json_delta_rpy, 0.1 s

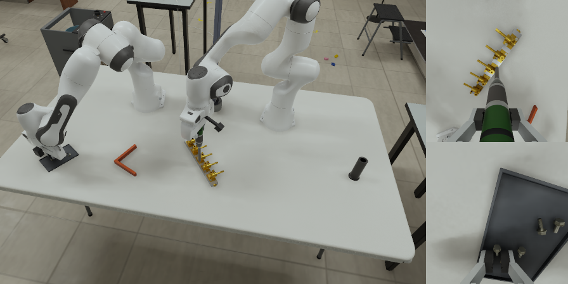R 520 -661 16, 0 0 -100, 31 95 0, 9. L 428 20 216, 0 0 -100, 95 -31 0, 31. Camera 1295 226 1075, -69 -12 -72, -19 98 2

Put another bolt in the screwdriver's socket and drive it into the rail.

{"right": {"grip": 0.01}, "left": {"position": {"x": 0.0, "y": -0.1, "z": -1.2}, "grip": 0.00}}
